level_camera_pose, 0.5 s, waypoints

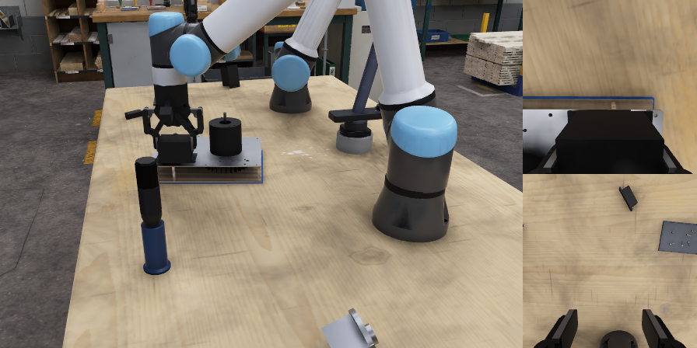R -216 209 1579, 1 100 0, -24 0 97, 65. L -205 419 1093, 0 100 0, -100 0 -1, 73. Camera 510, 0 41 91, 100 0 0
R446552645501600500476500597065 L449605523500600500400500499073

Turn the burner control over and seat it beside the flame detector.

L449607524500600500400500499064
